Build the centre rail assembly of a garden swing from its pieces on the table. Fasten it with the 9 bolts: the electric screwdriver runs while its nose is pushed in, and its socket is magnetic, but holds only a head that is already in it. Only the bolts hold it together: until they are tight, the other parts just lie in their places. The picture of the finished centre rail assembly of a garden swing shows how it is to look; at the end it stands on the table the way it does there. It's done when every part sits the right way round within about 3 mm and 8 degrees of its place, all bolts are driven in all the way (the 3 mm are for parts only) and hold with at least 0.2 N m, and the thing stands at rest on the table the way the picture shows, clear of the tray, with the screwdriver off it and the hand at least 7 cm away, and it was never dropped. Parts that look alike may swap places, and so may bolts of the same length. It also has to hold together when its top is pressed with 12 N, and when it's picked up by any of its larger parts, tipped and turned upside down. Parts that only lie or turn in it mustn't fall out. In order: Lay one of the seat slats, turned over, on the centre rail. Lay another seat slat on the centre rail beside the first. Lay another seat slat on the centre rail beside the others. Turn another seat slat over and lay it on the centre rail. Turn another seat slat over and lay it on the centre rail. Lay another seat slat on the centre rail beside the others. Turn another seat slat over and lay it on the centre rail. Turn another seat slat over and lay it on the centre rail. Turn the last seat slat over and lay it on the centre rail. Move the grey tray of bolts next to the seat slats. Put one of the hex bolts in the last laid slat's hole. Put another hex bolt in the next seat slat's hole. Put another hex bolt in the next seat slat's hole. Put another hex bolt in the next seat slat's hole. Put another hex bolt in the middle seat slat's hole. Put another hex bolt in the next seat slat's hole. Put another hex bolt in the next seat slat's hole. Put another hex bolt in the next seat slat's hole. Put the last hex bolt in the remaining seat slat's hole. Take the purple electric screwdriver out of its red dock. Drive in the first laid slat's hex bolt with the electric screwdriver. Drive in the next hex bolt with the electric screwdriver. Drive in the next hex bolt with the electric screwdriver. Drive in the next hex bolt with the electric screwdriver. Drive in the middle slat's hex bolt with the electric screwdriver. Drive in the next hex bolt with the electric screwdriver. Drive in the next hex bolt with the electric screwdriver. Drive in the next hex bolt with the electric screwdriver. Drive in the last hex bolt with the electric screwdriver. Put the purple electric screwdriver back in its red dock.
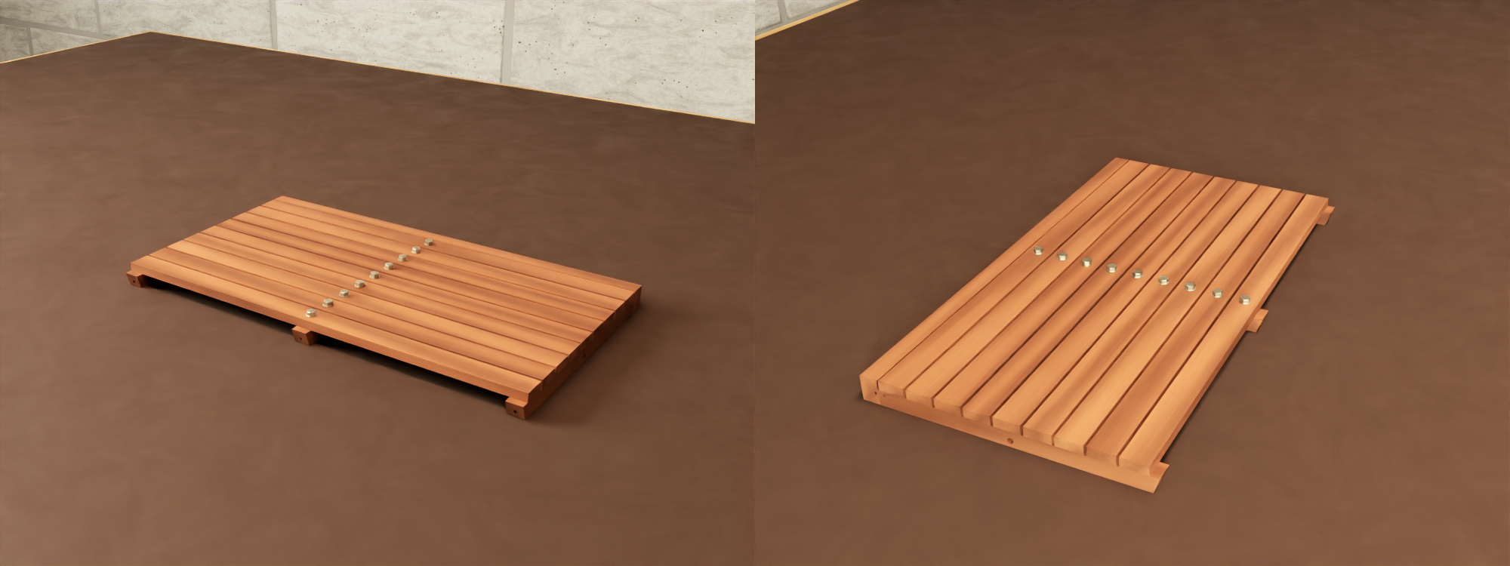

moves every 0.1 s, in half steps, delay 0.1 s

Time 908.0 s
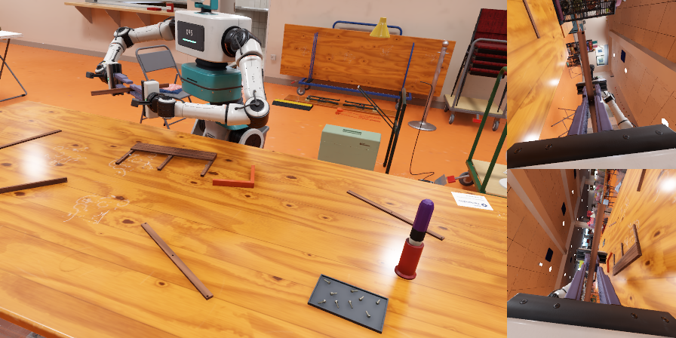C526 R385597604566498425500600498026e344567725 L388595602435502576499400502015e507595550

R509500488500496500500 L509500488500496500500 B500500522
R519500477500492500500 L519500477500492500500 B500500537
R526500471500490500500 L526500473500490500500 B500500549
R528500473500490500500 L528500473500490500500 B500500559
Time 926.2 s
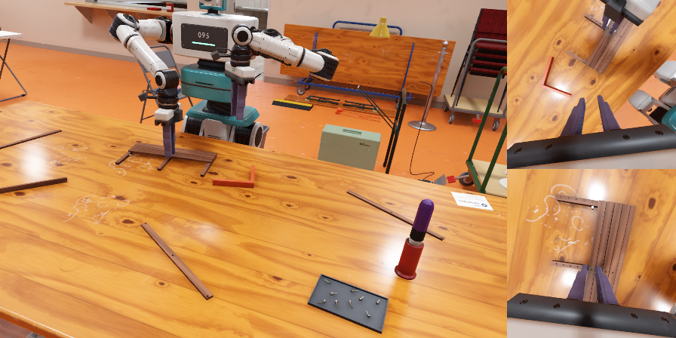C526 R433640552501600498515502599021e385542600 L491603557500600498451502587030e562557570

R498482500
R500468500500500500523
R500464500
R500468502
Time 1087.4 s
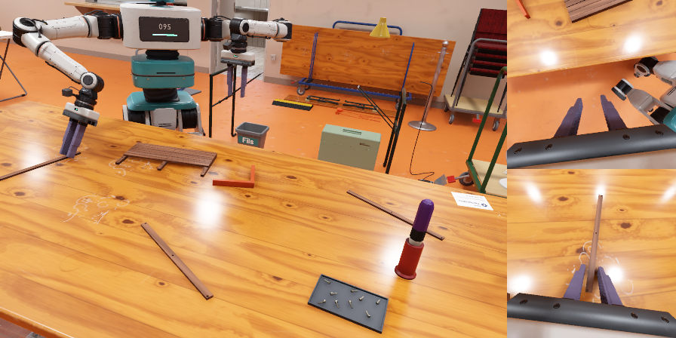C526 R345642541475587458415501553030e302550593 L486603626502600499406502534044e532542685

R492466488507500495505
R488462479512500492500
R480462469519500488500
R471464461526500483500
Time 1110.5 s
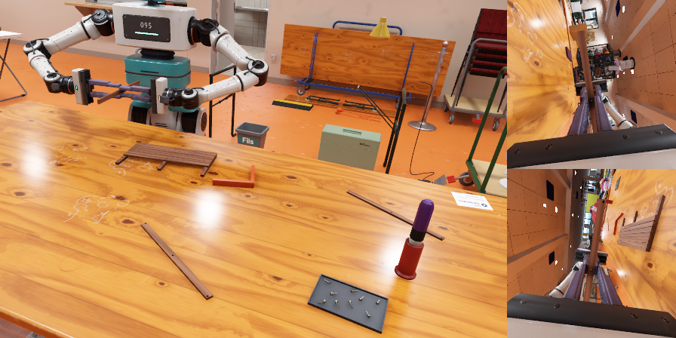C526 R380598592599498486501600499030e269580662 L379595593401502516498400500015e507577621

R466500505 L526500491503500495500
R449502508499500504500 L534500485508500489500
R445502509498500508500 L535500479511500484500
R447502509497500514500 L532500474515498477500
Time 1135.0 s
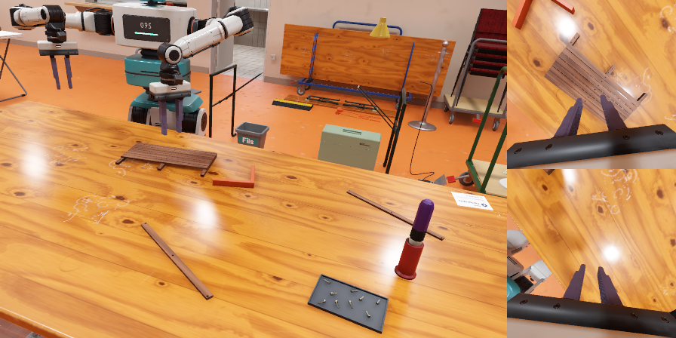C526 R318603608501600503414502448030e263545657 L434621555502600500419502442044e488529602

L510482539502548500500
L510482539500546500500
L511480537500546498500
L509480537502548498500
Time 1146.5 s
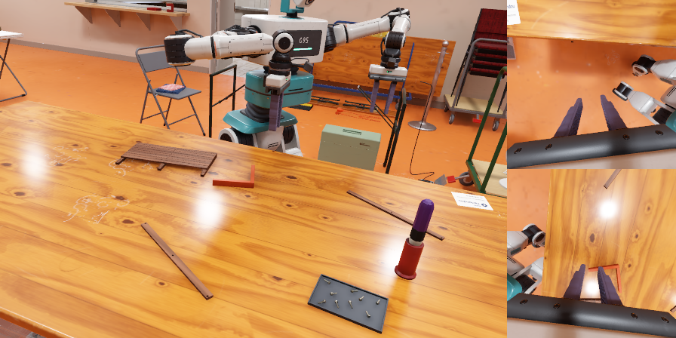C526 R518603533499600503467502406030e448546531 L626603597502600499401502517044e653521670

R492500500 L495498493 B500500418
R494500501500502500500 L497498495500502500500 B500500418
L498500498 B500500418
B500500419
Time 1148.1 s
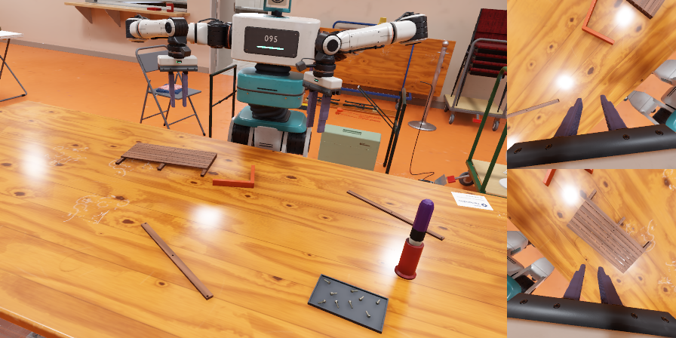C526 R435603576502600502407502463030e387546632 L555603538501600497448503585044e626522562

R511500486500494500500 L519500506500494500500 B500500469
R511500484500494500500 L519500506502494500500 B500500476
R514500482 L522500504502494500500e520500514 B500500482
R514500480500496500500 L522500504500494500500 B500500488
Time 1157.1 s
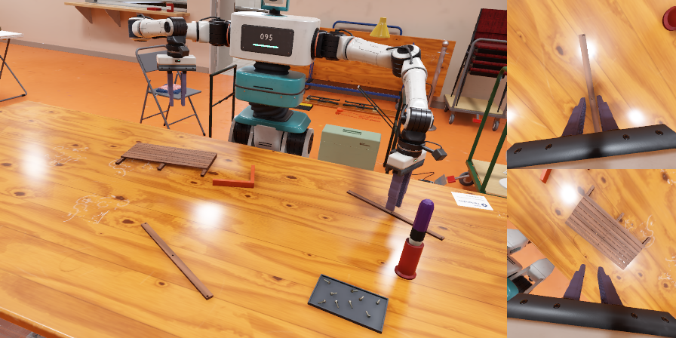C526 R434603578501600502407502464030e389545636 L610640481502600501425502434027e623545551

L498514498500500500503
L500508498
L502506500
L502504500498498500496
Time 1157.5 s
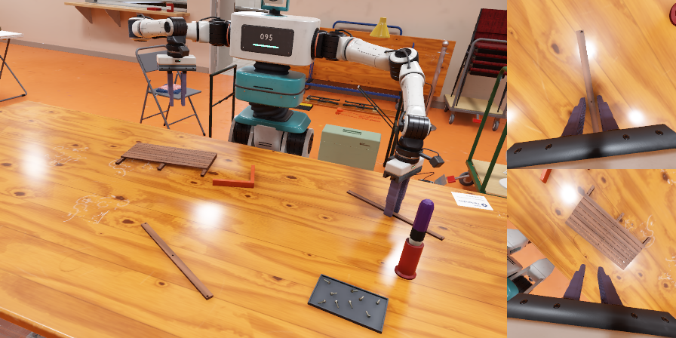C526 R434603578501600502407502464030e389545636 L610645481502600501425502434030e621547550

L500504500
L500506500500500500500
L500506500502500500506
L500506500500500500500
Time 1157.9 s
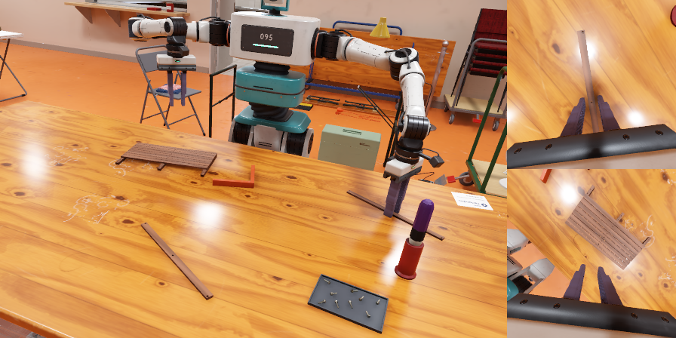C526 R434602578501600502407502464030e389545636 L610645481502600501425502434030e621547550

hold
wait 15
L500504500
L500502500
L500498500
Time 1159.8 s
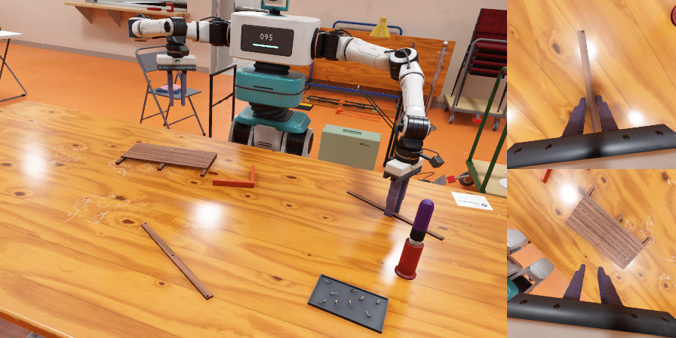C526 R434602578501600502407502464030e389545636 L610645481502600501425502434026e621548550

L500496500
L500496500
hold
hold
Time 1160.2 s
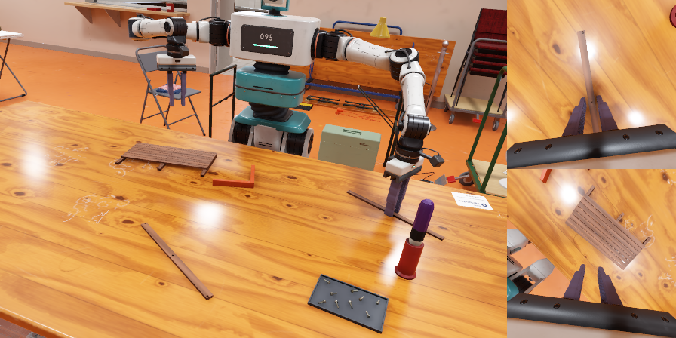C526 R434602578501600502407502464030e389545636 L610644481502600501425502434026e622547550

L500500500500500500474
hold
hold
hold
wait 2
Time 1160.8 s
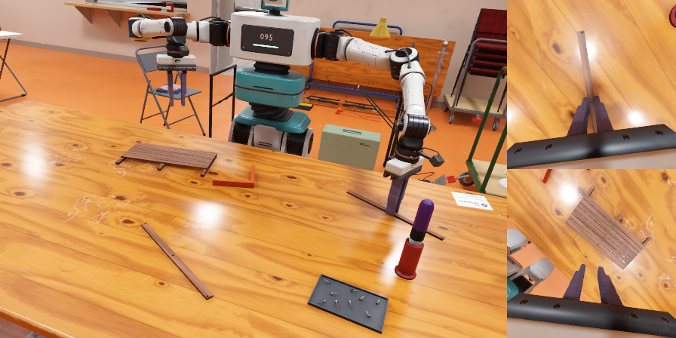C526 R434602578501600502407502464030e389545636 L610644481502600501425502434015e622547550

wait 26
R502500498 L500496500
R508500493498504491500 L500482500
R517500489495508483500 L500464502
R523500488493510476500 L489450506501502504500
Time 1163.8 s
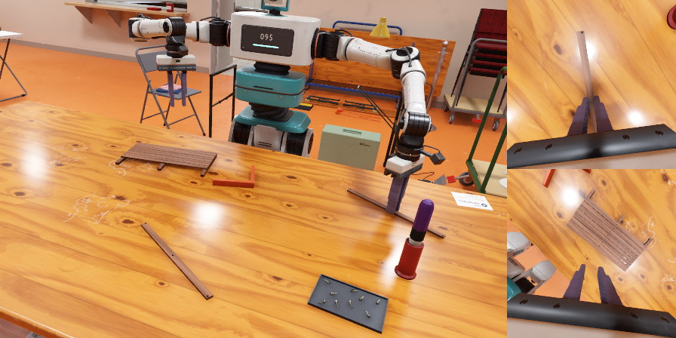C526 R435603577506600501406506466030e388546637 L610642481502600501425502434015e622546550

R528500485492512472500 L477448512505506507500
R530500484490514469500 L461456521505510513500
R534500483490516467500 L445464529506514520500
R534500483493516466500 L430472541507518526500
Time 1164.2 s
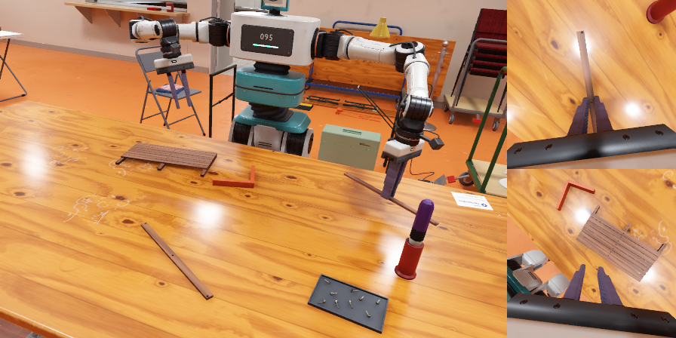C526 R442603574527596493407524474030e387548643 L603631484495600503421498438015e626542553

R532498482495514466503 L421478547508520530500
R532498482495514466500 L418480550508520530500
R532496482495514466500 L416480550506520532500
R532496484495512466500 L416480552505520534500
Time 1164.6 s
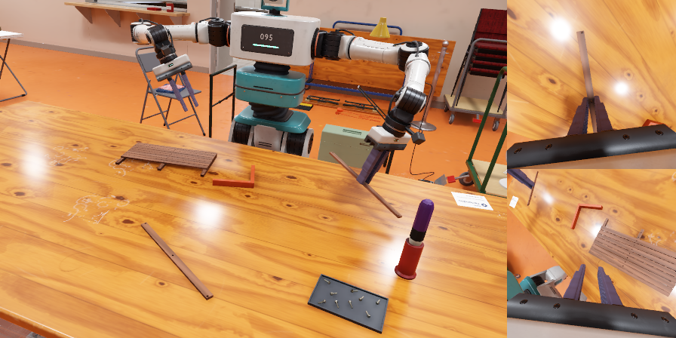C526 R450603570550586485413547483033e387550649 L585626495474596510415483450015e630542557

R532496484495512464495 L414478552503518533500e514502513
R532496484497512465500 L414478552503518533500
R533494487497510465500 L416478552501518533500
R533494487499510463505 L416478550501518535500
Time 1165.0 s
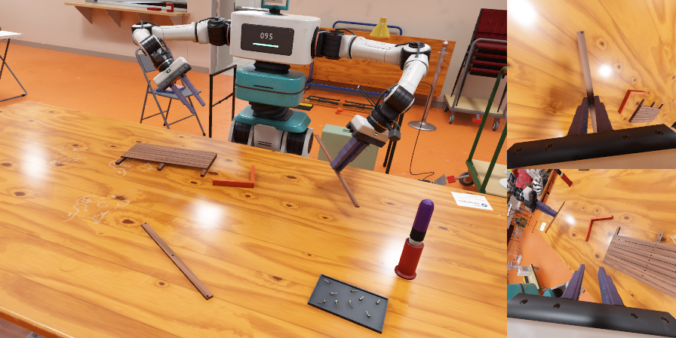C526 R457602566569569478428569489033e387552653 L566620506453587517416462462015e633543560

R530492484499510463500 L418476550499518535500
R530494484499508465500 L420474551499516536500
R530494486499508465500 L420474549497514536500
R530494486501506464500 L420476549497514536500
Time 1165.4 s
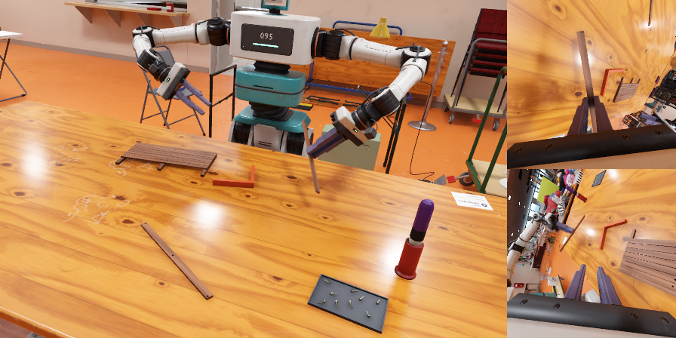C526 R464601563584548473449586493028e387556654 L547614518435572524425440474015e635546561

R528494485501506464500 L418476550497514536500e496512497
R526492485501506464503 L418476550495512536500
R528492485501504464500 L420476549495510536500
R528492485503502464500 L421476545493508535500
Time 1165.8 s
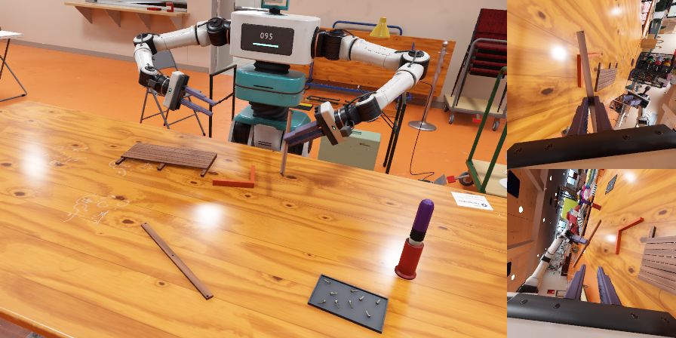C526 R471599560592523469475597497028e389563653 L529609529420553529441421484015e634549561

R530494486503502466500 L422476543492508537500
R536494485501502474503 L421474547492508537500
R542494482502502482496e511532476 L420472549492506537500e479532485
R544496483500500488500 L422472551492506537500
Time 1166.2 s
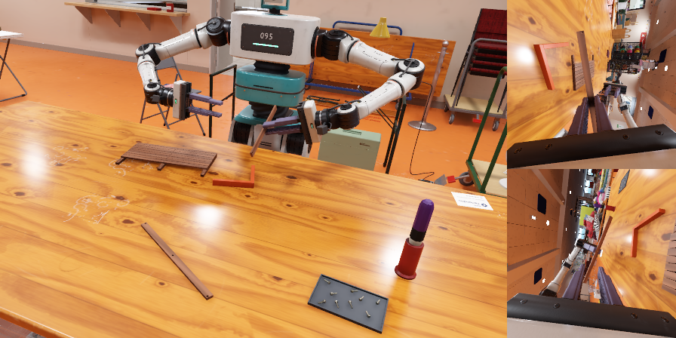C526 R479598556595502468498600499031e392573648 L511603539410531532465407492015e631556559

R542498484499500494500 L424474550491504535500
R533500490500500498506 L430478543492502531500
R522500494 L440484534494500527500
R509500496 L458488524496500522500
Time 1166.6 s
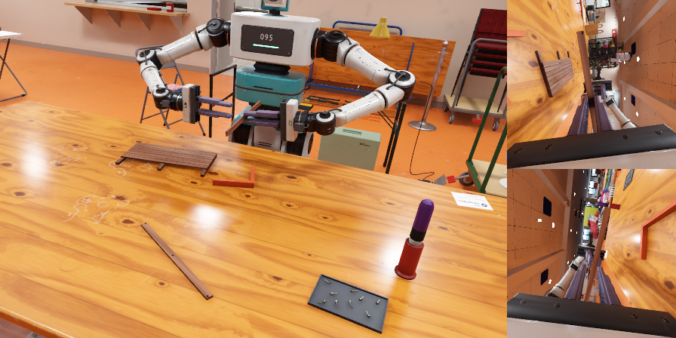C526 R487597553595498469502600499027e395578643 L495597550406510533489401499015e625566556

L476492516497500514500
L490496508
L498498502
hold
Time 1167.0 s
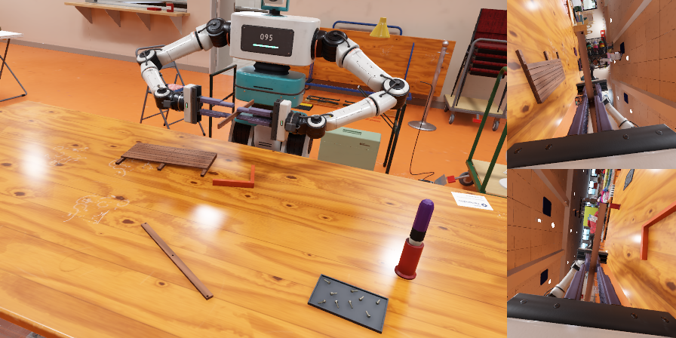C526 R488597553595498469502600499027e395578642 L490596553406502533498400501015e621572556

hold
hold
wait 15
R507500497
R515502495
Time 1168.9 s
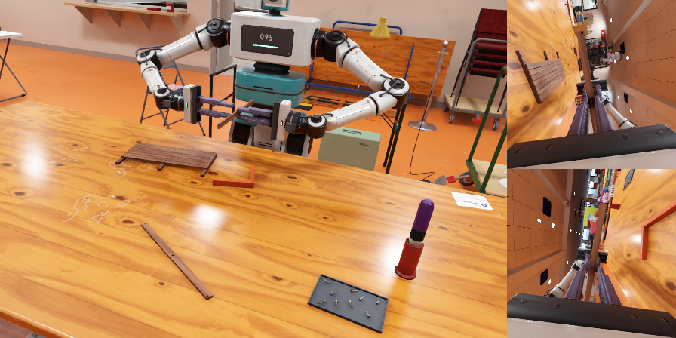C526 R488597553595498469502600499027e395578643 L490596552406502533498400501015e621572556

R517502495
R513502497
R509502496
R507500497
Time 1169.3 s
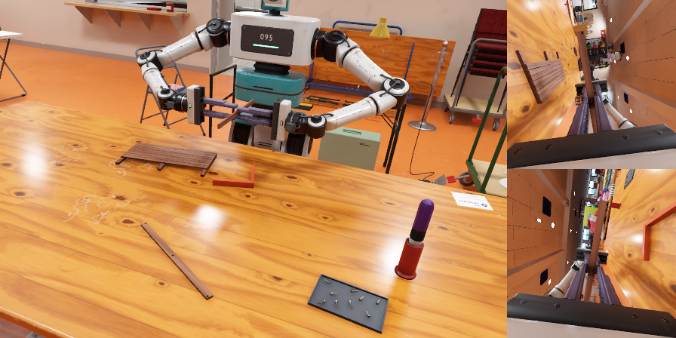C526 R491598552595498469502600499027e396579641 L490596552406502533498400501015e621572556

R507500497
hold
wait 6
R502500500500500500473
hold
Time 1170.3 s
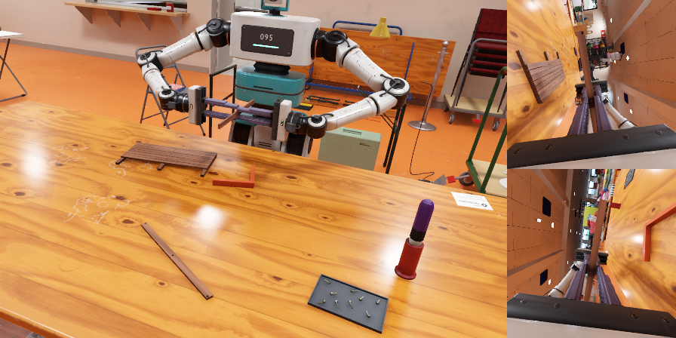C526 R492598552595498469502600499027e396580640 L491596552405502533498400501015e621572556

hold
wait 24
L498500502500500500515
hold
hold
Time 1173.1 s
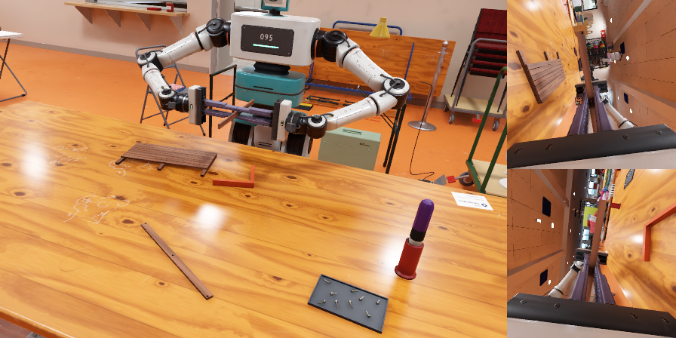C526 R492598552595498468502600499015e396580640 L491596552405502533498400501015e621572556

hold
R498500500 L504498499
R485502503504500503500 L520498494
R470504506507500504500 L538500485498500500500
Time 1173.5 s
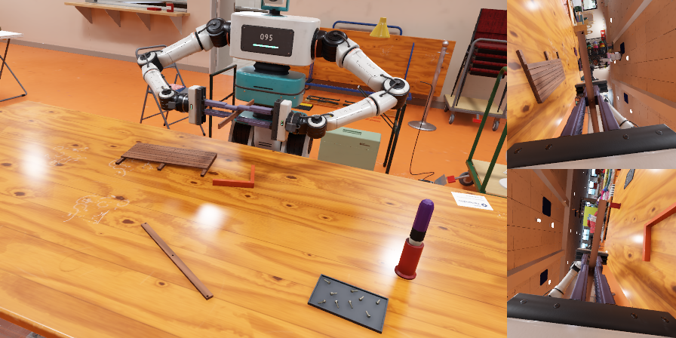C526 R492598552595498469502600499015e396580640 L491595552406502533498400501030e621572556

R462508504513500507500 L551502482496500497500
R462514498520502510500 L555502481493500492500
R465520493525502515500 L550502484488500487500
R466524487531504519500 L545504489483502484500
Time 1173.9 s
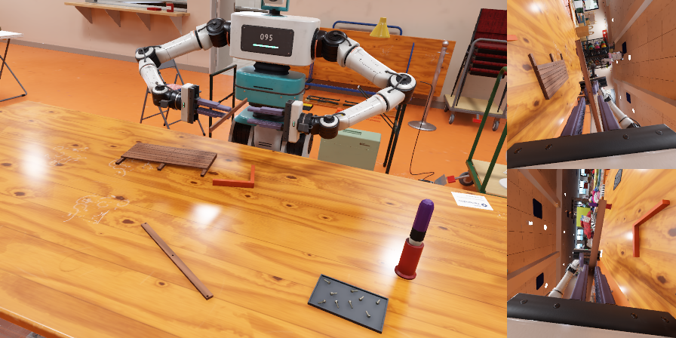C526 R484600552595506468497600509015e393574642 L501596549406506532495400504030e628568559

R466522485533504519500 L539506492480504479500
R468522487533506519500 L534508493477504475500
R466522485531508519500 L532508492475504472500
R465520482531510519500 L532508492475504472500
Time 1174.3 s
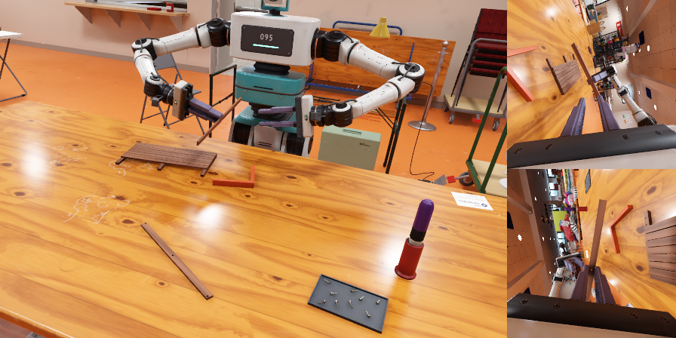C526 R477605550591527469484593533015e391565639 L510597547409525532480404519030e634559562

R466522485531510519500e497458475 L532508492475506472500
R468522485531510519500 L534506493475508472500
R468522485530512521500 L534506493475508472500
R468524487530514521500 L535508491477508471500
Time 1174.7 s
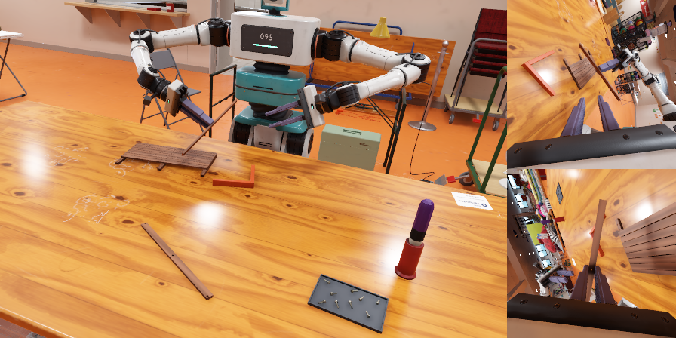C526 R469610546584547471475579555015e390557634 L517599545418550528462416538030e637551564

R466522487528516520500 L536506493477510471500
R466520487528516520500 L536506493477510471500
R466520487526518522500 L537506491479510471500e495476493
R464520486526518522500 L537506491479512471500
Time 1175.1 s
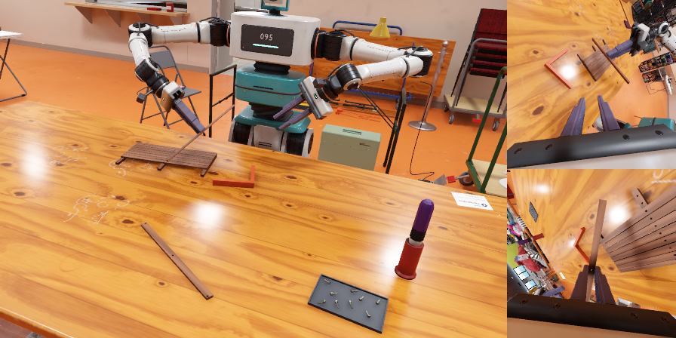C526 R461614544572565475471560574015e391550628 L525601544433571522448434554030e637546564

R464518484524518521500 L536506493479514471500
R464520484524520521500 L537504491481512472500
R462518486524522521500 L539502492481512472500
R464518488522522523500 L540502492482514470500
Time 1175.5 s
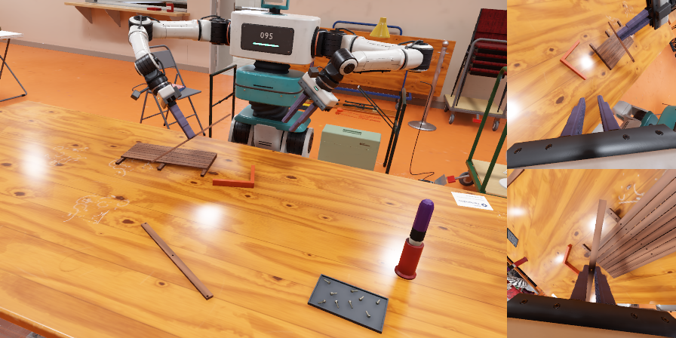C526 R453618540556580480475540588015e394543621 L534603542452587515441456568030e635542562

R464518486519522524500 L539502492484516468500
R462518484519522524500 L537502491486514469500
R464518486520522523500 L537502491486514469500e477476481
R464518488517524524500 L538500494486514470500
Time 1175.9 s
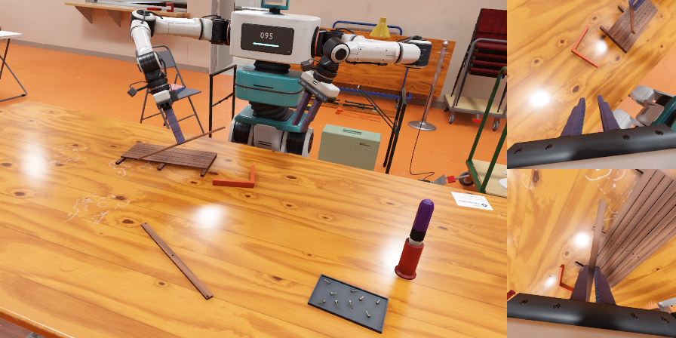C526 R445622537538591485485521597015e398538613 L543603540475597507442479579030e632539558

R464516488515524526500 L534496493487514473500
R464512488513524525500 L528498494490512478500
R464516488513524525500 L521502496495508483500
R466520489512522523500 L513502499498504489500
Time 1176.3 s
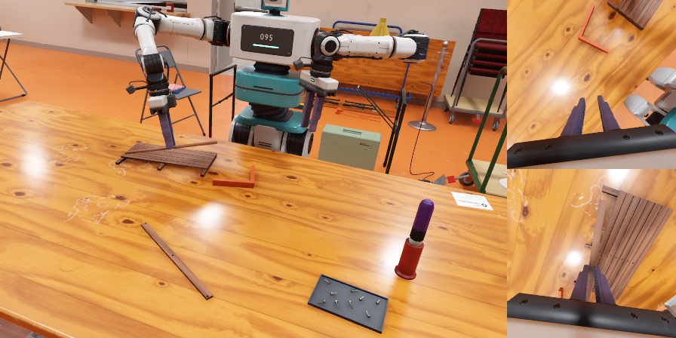C526 R437626535518598492501508600015e404535606 L551603538496600499448499585030e627535555

R473526490508516518500 L506500499
R479530494505512513500
R486534497502508509500
R495532497 L498500500
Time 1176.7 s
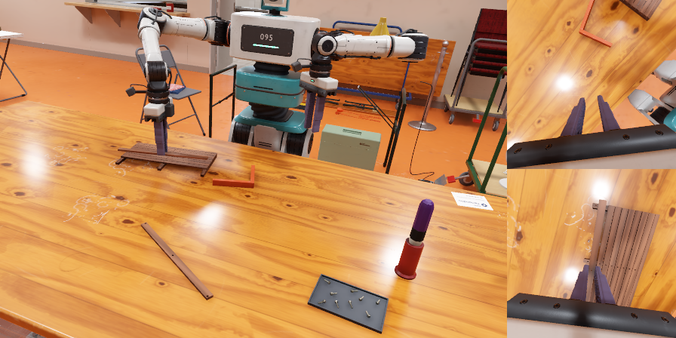C526 R431631533503600498514502599015e411535599 L553603538501600498449502586030e626535554

R498526500500500502500
R498516500
hold
R500502500
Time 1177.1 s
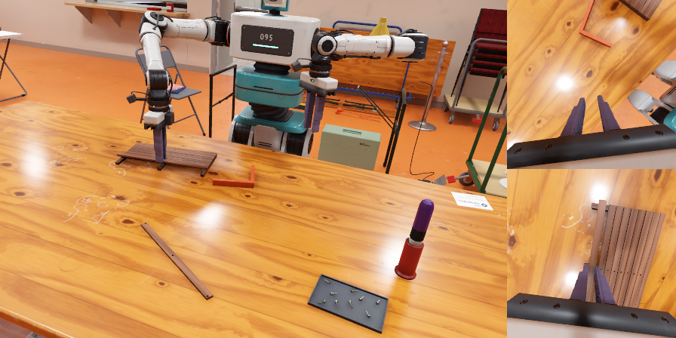C526 R430637532501600498516502599015e412538597 L553603538500600498449502586030e626535554

hold
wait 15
R502502502
R503506505
R503510507
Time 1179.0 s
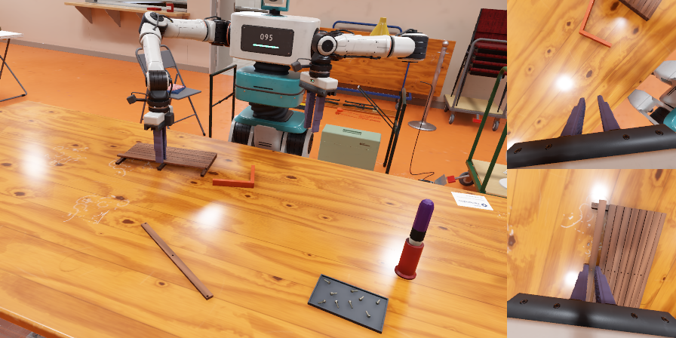C526 R430637533501600498515502599015e412538597 L553603538500600498449502586030e626535554

R500510508
R501508506
R501506504
R500506502
